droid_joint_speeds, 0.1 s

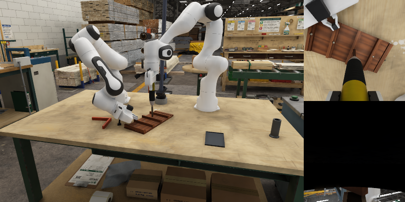R joints -29 46 49 135 49 34 32, 426 -69 40, -34 79 -51, -92 -40 -2, 0. L joints 33 -7 16 144 3 43 -44, 360 22 224, 0 0 -100, -100 0 0, 35. Camera 1548 340 538, -92 -25 -31, -25 97 -2

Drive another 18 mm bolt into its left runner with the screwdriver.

[0.00, 0.00, 0.00, 0.00, 0.00, 0.00, 0.00, 1.00, 0.00, 0.04, 0.00, -0.05, -0.02, 0.01, 0.02, 0.66]
